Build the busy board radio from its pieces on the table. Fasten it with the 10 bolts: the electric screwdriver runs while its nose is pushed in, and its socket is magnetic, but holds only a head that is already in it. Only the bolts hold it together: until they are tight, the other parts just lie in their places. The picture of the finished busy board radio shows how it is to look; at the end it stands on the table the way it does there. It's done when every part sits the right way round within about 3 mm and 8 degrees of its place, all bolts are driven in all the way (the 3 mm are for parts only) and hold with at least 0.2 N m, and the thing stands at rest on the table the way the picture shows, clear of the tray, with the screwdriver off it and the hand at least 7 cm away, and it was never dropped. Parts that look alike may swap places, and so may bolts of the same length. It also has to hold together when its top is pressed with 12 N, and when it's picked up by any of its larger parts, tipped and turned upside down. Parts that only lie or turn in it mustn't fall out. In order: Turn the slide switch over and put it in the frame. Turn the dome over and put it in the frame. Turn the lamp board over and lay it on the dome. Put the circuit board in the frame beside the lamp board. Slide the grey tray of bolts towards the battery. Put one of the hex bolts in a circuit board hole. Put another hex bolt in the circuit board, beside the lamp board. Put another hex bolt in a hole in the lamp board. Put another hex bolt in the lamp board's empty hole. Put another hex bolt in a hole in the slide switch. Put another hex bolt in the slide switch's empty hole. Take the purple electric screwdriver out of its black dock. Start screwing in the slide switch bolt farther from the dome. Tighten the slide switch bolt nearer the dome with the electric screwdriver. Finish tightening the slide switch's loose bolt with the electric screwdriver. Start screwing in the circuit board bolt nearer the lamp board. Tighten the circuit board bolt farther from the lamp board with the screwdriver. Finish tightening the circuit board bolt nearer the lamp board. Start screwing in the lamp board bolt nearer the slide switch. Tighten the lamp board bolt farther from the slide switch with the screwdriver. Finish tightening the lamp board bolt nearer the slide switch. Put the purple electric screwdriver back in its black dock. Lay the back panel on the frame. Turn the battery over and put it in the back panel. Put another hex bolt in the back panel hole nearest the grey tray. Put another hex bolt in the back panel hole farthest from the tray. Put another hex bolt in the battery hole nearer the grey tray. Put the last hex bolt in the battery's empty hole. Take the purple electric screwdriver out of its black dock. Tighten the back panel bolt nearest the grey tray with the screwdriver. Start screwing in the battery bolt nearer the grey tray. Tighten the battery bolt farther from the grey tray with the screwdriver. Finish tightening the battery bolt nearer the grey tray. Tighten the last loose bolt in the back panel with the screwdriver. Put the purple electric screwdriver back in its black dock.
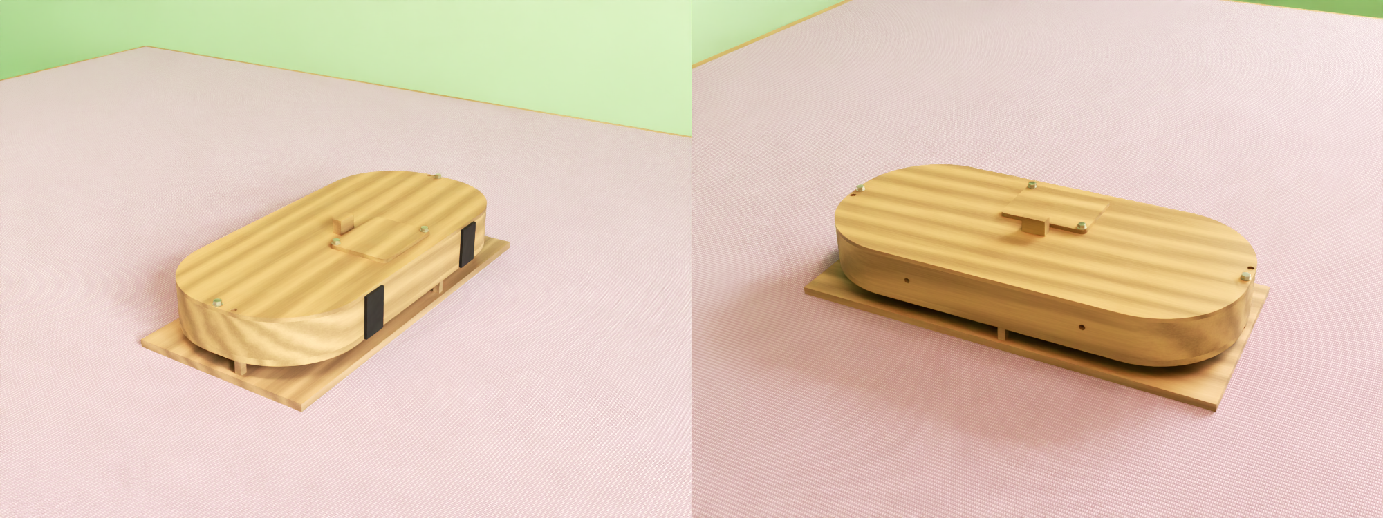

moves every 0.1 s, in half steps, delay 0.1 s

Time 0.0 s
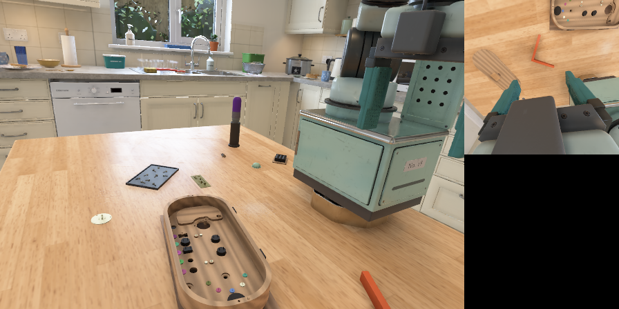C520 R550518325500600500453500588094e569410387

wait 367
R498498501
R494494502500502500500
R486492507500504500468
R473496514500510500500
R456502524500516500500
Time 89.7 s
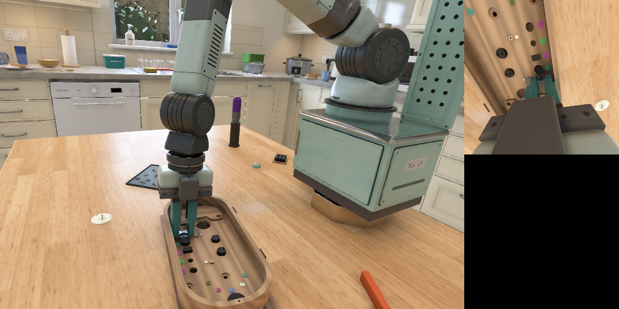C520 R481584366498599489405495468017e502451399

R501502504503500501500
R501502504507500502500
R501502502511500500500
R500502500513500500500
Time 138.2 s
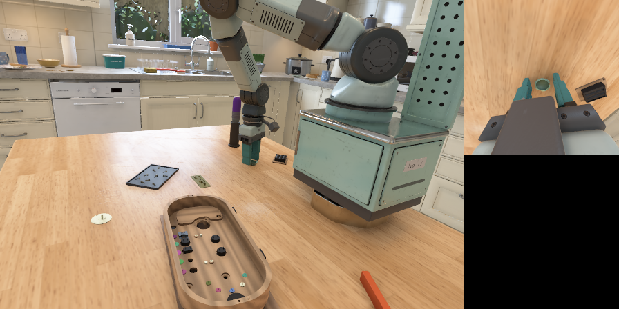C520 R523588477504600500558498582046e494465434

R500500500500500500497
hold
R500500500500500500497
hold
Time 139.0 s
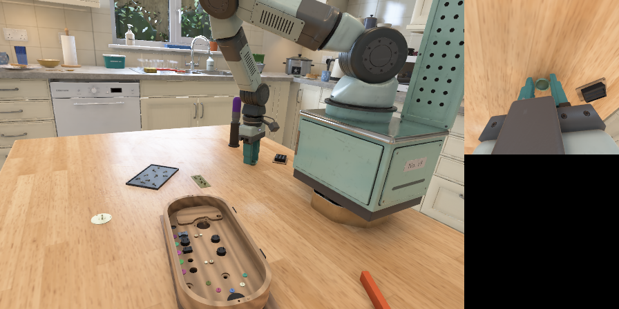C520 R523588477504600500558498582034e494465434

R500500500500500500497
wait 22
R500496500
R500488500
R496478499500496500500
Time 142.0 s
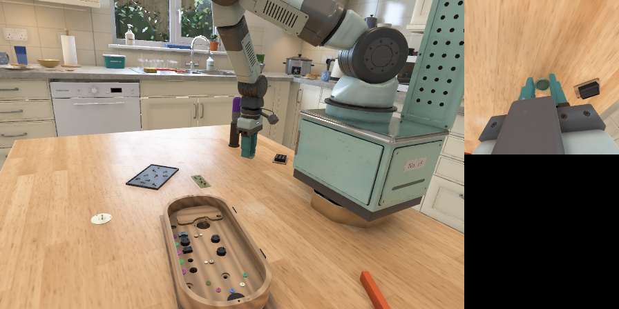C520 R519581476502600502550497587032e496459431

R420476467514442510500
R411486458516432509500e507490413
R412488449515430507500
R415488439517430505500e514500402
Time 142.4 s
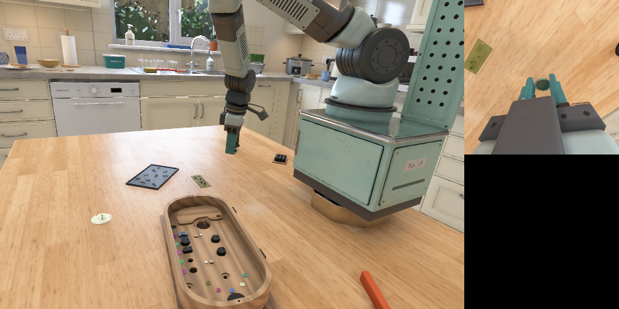C520 R502576469493599511509489599032e498454415

R422490430516432503500
R429492421515434501500
R437492412515434499500e530502406
R446492407513436495500
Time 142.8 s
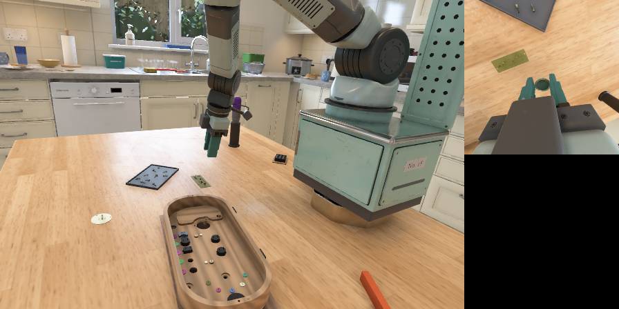C520 R487574454485597517462479590032e501453395

R458490407511438494500e540494422
R470490404510440492500
R481490399507442491500
R490490395506444487500e548482445
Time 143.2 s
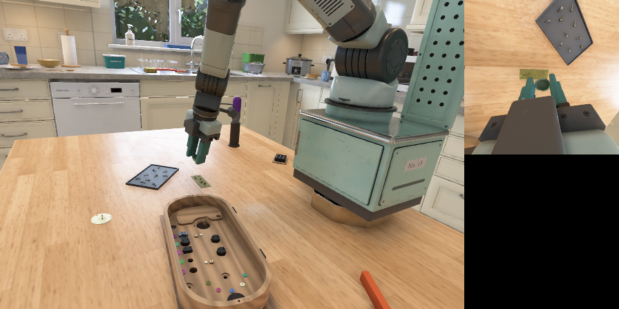C520 R479572434482597517426475563032e509452379

R498490393504444486500
R507492394502446487500
R513492393500448487500
R520494395497448486500
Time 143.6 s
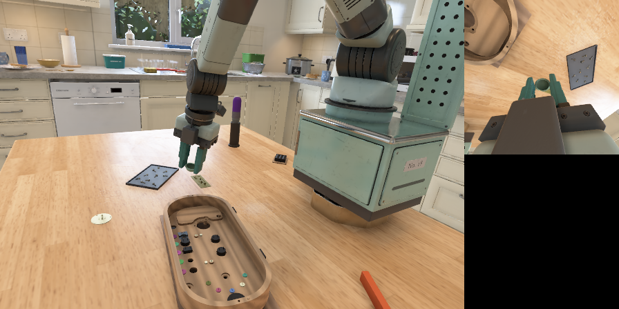C520 R479570412485598513406482529032e519448368

R526494393497448484500
R531496398495452485500
R534500399493452486500
R535506409493456487500
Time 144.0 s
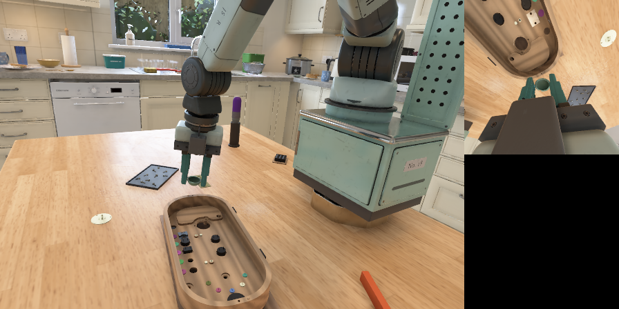C520 R484569390492600506400492494032e529446361

R532516423494462489500e522508477
R524522443495474491500
R516526462495482493500
R512524481497490497500
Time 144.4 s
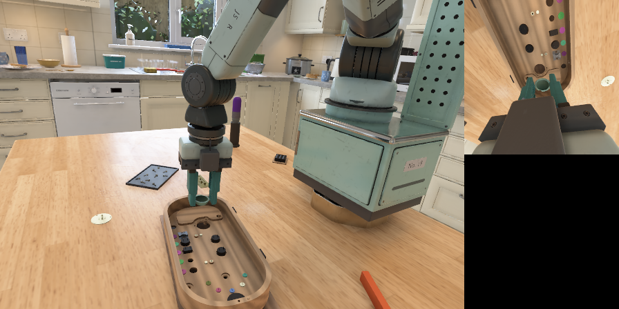C520 R490573375499600501405499469032e534447356

R506518494
R500510500
hold
hold
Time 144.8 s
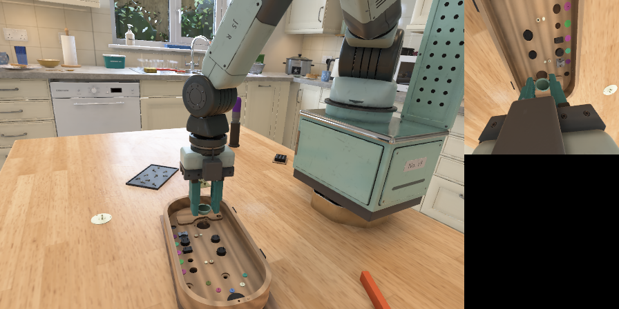C520 R491576374499600500406499467032e533449356

R500500500
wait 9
R500504500
R501510502
R501518502
R503526503499500498500
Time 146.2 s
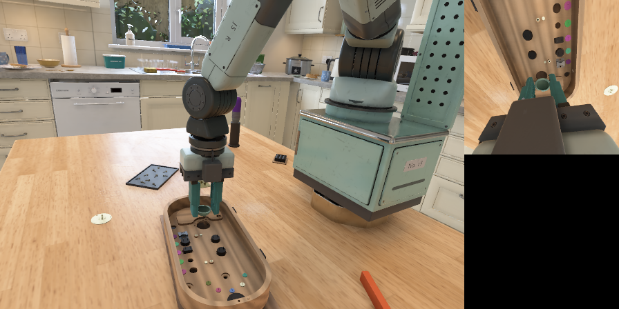C520 R491577374499600500406499467032e532449356

R503528501
R503526501
R500520500
R500512500
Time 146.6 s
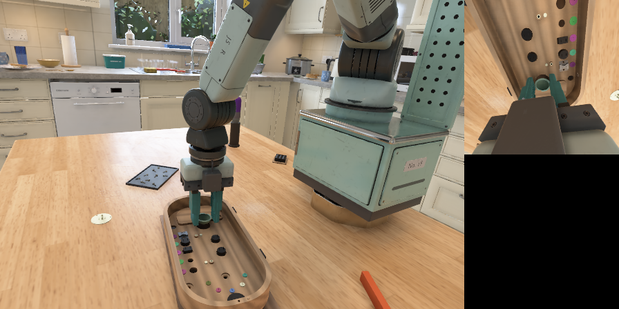C520 R492582375500600500406500467032e529453356

R500506500
R500502500
hold
hold
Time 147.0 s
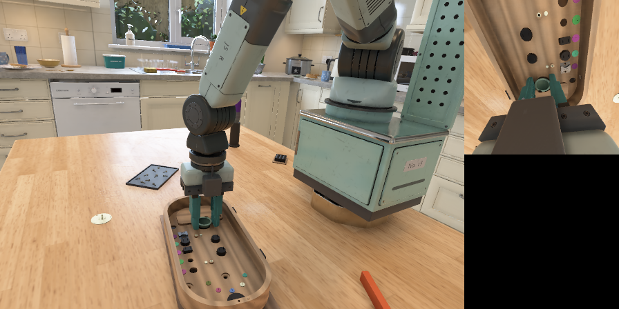C520 R492584375500600500406500467032e528454356

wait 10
R500502500
R499502498
R499502498
R499502498
R500502500
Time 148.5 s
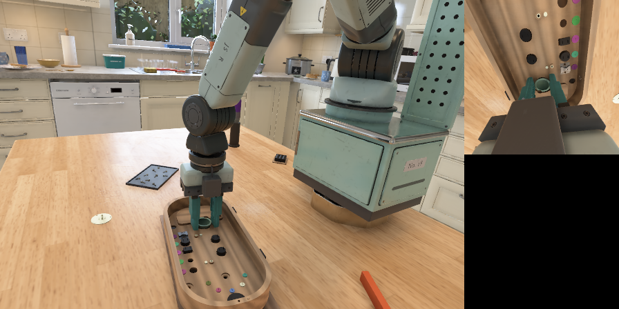C520 R491584374500600500406500467032e528455356

R500502500
R500502500
R500502500
R500502500
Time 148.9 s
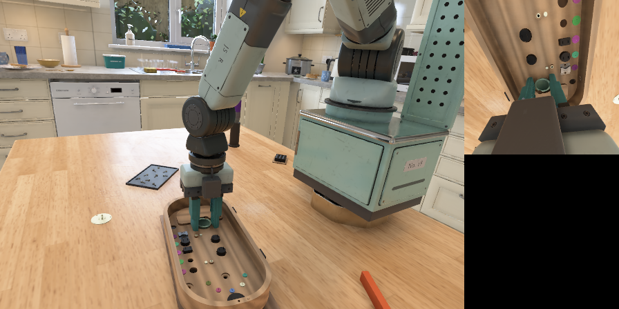C520 R491585374500600500406500467032e527455355

R500502500
R500502500
R500502500
R500502500
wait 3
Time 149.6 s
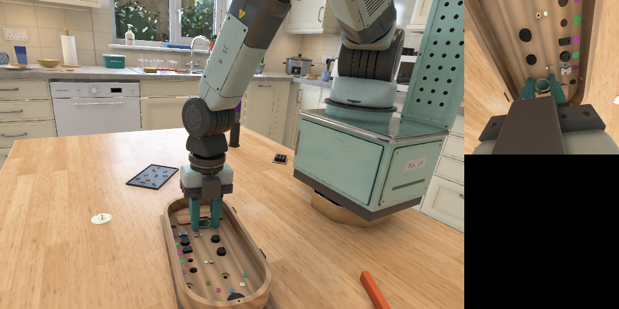C520 R491585374500600500406500467032e527455355

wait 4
Re486494515
hold
hold
hold
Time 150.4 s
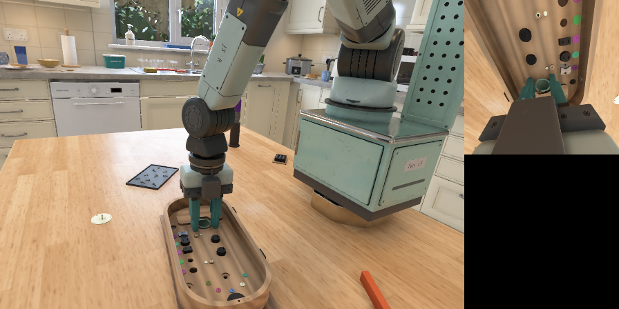C520 R491585374500600500406500467032e526454357

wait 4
R500502500500500500504
hold
R500500500
hold
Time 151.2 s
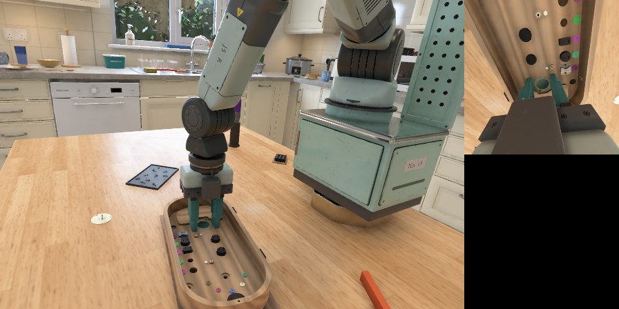C520 R491585374500600500406500467036e526454357

hold
hold
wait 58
R500496500
R500488500
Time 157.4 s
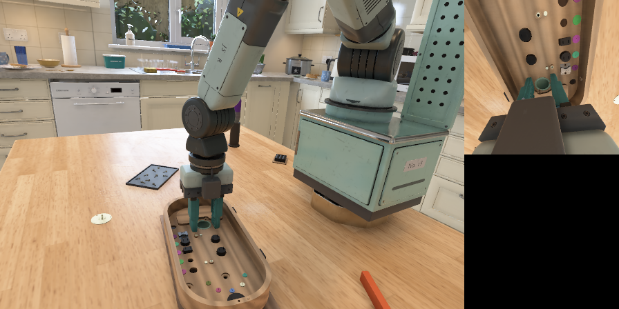C520 R491585374500600500406500467036e526454357

R500474500
R500460500
R496446499
R494438500500500500526
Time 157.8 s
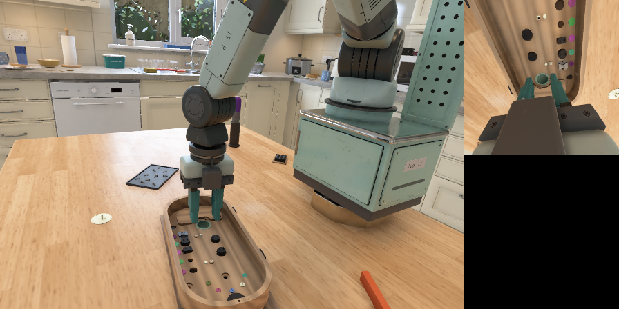C520 R491579374500600500406500467036e528451357

R480442503
R460450508497502499500
R438466511
R419478516497504499500
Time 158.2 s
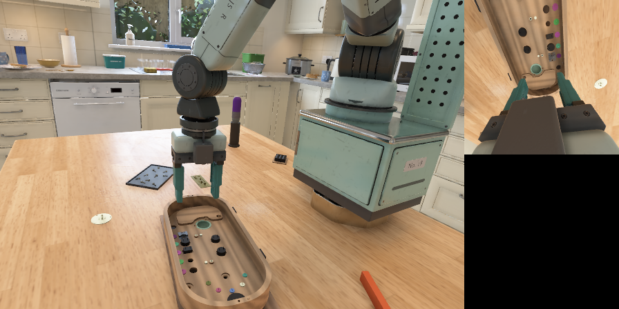C520 R486567375500600498405500468062e533444359

R407490518497504499500
R400498518497506499500
R394504519499506498500
R394508519500508500500
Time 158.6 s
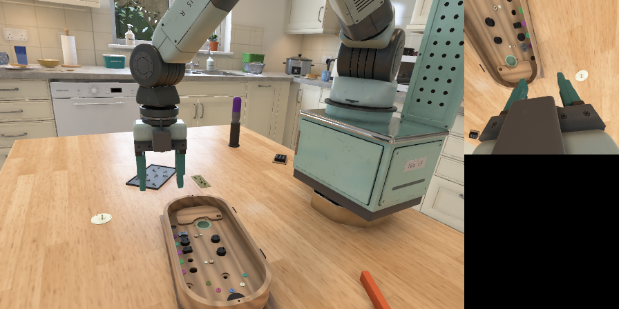C520 R466566379501600497404500471062e524450362

R397514520501508502500
R397520520503508501500
R409526518503508501500
R424532514501508504500
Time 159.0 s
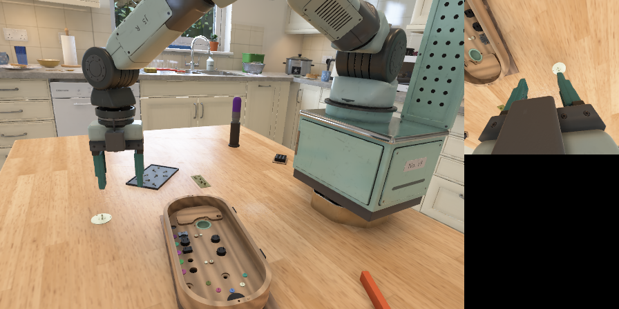C520 R445569383502600499403501476062e512464366

R446536511501506504500
R463536509501506502500
R482528504
R492522503
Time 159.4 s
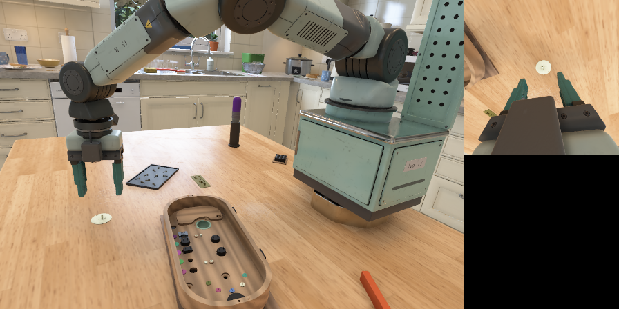C520 R434576386501600500402501481062e504476371

R497510499
hold
hold
R500500500
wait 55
R499500498499498503494
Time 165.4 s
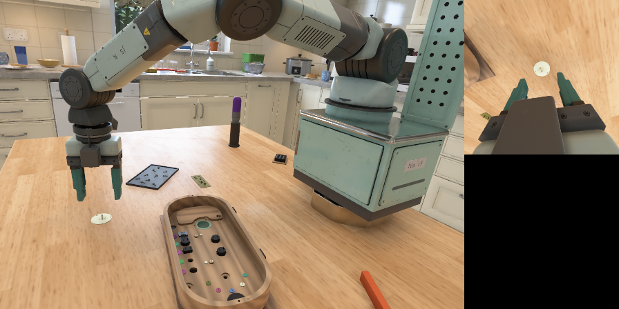C520 R434578385500600499402500481062e503478371

R497498499499494509500
R495496498496490518500
R494494496494484530500
R491492493494482538500
